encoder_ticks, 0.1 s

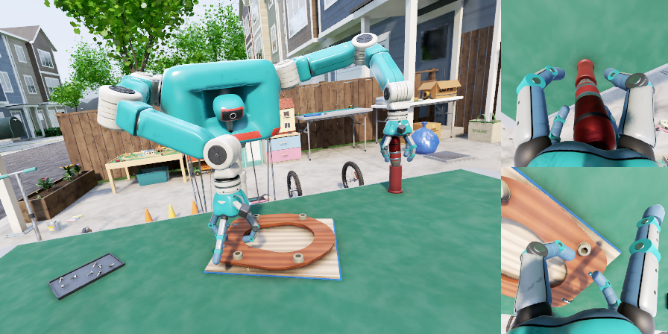R joints 78 28 -93 68 -92 66 6, 522 -127 65, 2 -1 -100, -64 -77 0, 38, tips 0 -26 111, 93 0 112, 0 25 111, -96 0 109. L joints 81 91 -112 103 -83 53 -62, 380 504 130, 1 0 -100, 10 -100 0, 76, tips 0 45 123, 45 0 123, 0 -45 123, -45 0 123. Torso joints 484. Base. Camera 1069 -234 382, -93 28 -25, 32 94 -12
2933,2365,991,2823,1006,2798,2117,38,0,-26,111,93,0,112,0,25,111,-96,0,109,2970,3087,778,3223,1108,2646,1345,76,0,45,123,45,0,123,0,-45,123,-45,0,123,484,0,0,2048

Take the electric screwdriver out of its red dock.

2933,2365,991,2823,1006,2798,2117,38,0,-26,111,95,0,109,0,25,111,-96,0,109,2969,3087,778,3224,1107,2644,1346,77,0,45,123,46,0,123,0,-45,123,-45,0,123,484,0,0,2048
